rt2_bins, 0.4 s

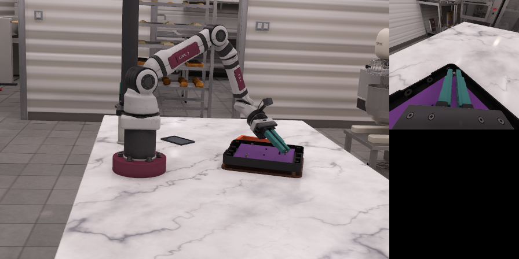R 468 2 80, 43 -79 -45, -88 -47 -3, 8. Camera -8 -1575 498, 11 97 -22, 99 -10 5

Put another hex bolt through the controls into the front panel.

0 135 120 118 122 130 133 254
